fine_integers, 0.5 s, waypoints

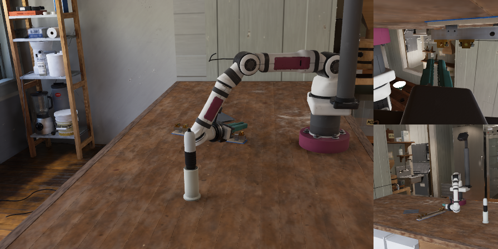R 290 3 68, -56 -82 -11, 81 -57 13, 6. Camera 206 1356 516, 20 -93 -31, -98 -20 -4
28974,278,6836,17638,7871,-14741,608

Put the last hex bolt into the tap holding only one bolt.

28818,42,6436,17652,7873,-14731,509
